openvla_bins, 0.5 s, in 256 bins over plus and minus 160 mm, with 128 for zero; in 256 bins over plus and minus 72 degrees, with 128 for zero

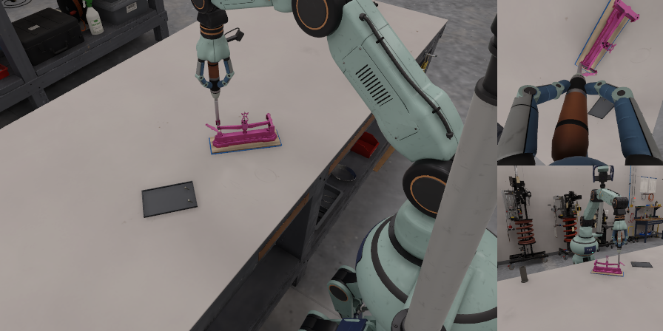R -97 -239 1069, -2 67 74, 16 74 -66, 22, tips 0 -25 145, 14 8 144, -15 6 144. Base. Camera 836, -1 -69 -73

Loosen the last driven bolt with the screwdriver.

128 128 128 128 128 128 13 128 128 128 128 128 128 128 128 128 128 128 128
